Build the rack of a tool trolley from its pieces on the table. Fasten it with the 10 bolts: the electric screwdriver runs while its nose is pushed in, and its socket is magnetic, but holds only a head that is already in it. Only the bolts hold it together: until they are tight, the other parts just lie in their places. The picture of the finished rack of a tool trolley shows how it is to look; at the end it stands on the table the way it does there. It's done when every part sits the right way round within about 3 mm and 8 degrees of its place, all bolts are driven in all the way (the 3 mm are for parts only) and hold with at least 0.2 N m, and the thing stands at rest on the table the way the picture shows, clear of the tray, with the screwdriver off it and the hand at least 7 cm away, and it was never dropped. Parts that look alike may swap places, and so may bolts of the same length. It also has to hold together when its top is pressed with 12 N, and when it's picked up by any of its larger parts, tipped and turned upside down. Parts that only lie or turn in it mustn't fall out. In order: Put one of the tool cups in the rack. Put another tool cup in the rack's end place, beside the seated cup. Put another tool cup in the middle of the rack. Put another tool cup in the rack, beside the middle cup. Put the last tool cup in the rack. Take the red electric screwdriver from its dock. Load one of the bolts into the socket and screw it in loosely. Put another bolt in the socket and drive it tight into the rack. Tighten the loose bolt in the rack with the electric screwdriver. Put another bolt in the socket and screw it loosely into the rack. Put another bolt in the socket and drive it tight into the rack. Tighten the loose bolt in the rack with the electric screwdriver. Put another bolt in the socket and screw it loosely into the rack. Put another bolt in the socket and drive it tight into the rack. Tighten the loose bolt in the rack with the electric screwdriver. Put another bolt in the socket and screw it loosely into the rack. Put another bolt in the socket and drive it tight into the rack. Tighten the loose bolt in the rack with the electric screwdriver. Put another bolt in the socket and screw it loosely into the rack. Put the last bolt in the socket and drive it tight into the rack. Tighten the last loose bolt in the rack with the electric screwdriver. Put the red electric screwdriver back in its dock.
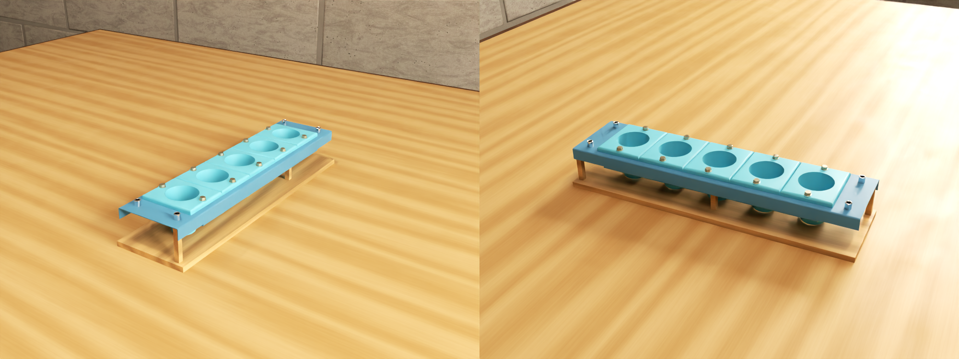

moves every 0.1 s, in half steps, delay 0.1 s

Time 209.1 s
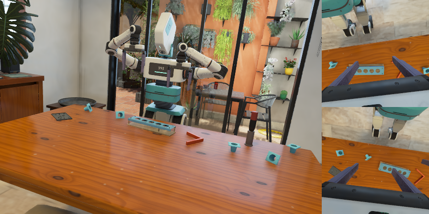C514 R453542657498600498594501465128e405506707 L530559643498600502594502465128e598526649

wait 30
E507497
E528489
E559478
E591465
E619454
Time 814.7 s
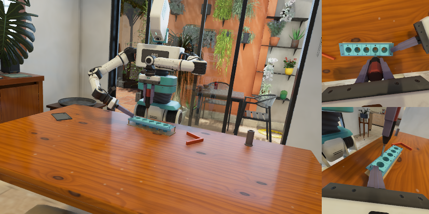C514 R463614630586551508509501400000e380557695 L484584626503600499406503533034e554520601

hold
hold
hold
hold
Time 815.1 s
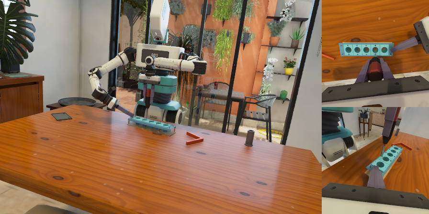C514 R463614630586551508509501400000e380557695 L484584626503600499406503533034e554520601

L500508500
hold
hold
hold
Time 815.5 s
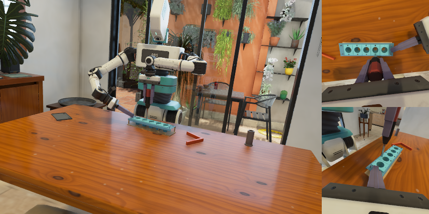C514 R463614630586551508509501400000e380557695 L484584626503600499406503533034e554520601

hold
hold
hold
hold
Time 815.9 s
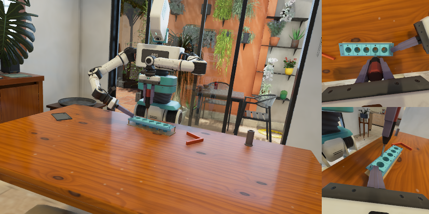C514 R463614630586551508509501400000e380557695 L484584626503600499406503533034e554520601

hold
hold
hold
L500506500
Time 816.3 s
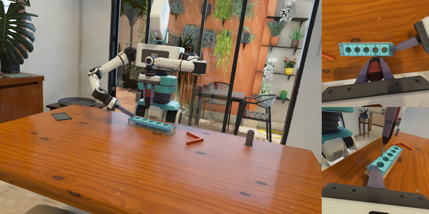C514 R463614630586551508509501400000e380557695 L484584626503600499406503533034e554520601

hold
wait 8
L500508500
hold
hold
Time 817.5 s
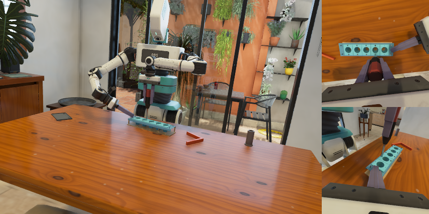C514 R463614630586551508509501400000e380557695 L484584626503600499406503533034e554520601

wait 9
L500506500
L500502500
L500496500
L500488500
L497480497
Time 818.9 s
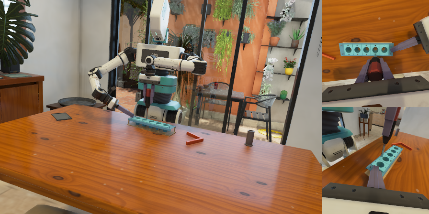C514 R463614630586551508509501400000e380557695 L484583626503600499406503533034e554519601

L492476486
L486484473
L482492464
L478496458
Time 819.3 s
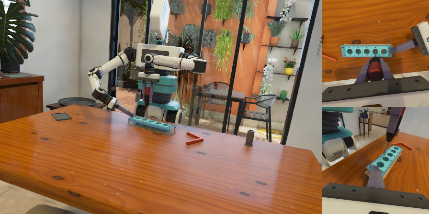C514 R463614630586551508509501400000e380557695 L482580622503600500406503533034e553518601

L482498464
L486500473
L491504484
L496506493
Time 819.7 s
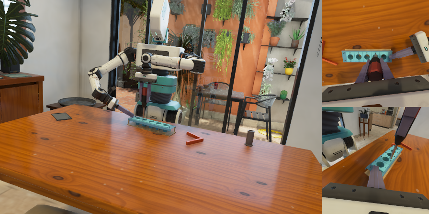C514 R463614630586551508509501400000e380557695 L478580615503600500406503533034e551518601

hold
L499502498
L500504500
L500504500
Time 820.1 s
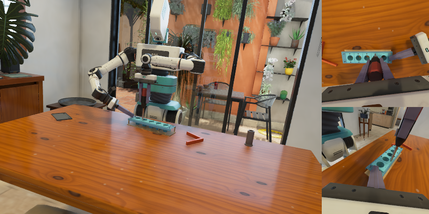C514 R463614630586551508509501400000e380557695 L478581614503600499406503533034e551518601

L500502500
L498502501
L500504500
L500506500
